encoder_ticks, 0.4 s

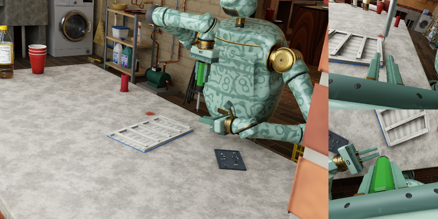R joints 126 5 -89 99 -103 109 -119, 408 49 999, 0 0 -100, -4 -100 0, 31. L joints 24 48 -33 117 -76 58 -92, 403 83 834, 1 -99 -16, -100 -1 0, 15. Torso joints 205. Base. Camera 1642 1023 1415, -69 -64 -34, -70 70 9
3482,2106,1038,3172,873,3289,692,31,2324,2592,1675,3381,1180,2707,1006,15,205,0,0,2048

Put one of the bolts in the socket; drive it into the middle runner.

3472,2218,986,3165,854,3286,666,21,2522,2541,1541,3364,891,2673,1379,9,206,0,0,2048
